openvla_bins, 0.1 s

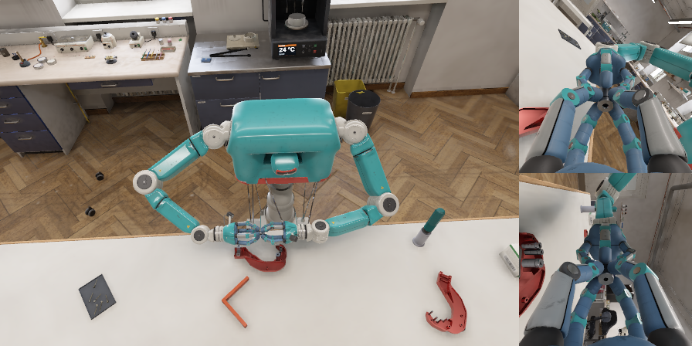R -11 229 1151, 100 -3 -2, -2 5 -100, 14, tips 0 -12 123, 13 0 124, 0 15 123, -14 0 124. L 16 229 1150, -100 3 2, -4 -67 -75, 12, tips 0 14 123, 14 0 122, 0 -12 123, -12 0 124. Base. Camera 1930, -4 -67 -74

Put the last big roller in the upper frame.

128 128 128 128 128 128 36 128 127 128 129 128 128 128 129 128 127 128 128 128 128 128 128 128 128 0 128 128 128 128 128 128 127 128 128 128 128 128 128 128 128
